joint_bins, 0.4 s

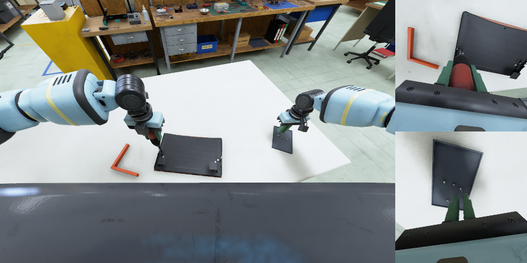R joints 105 51 -117 71 97 -60 15, 535 -434 803, 0 0 -100, -7 100 0, 10. L joints 102 43 -91 116 83 -87 67, 421 170 929, -2 0 -100, -11 -99 1, 36. Torso joints 460. Base. Head 0 56. Camera 152 0 1364, 56 0 -83, 0 -100 0

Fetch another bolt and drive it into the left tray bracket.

126 127 128 126 128 129 133 23 127 129 128 130 127 128 128 0 128 128 128 128 128 128
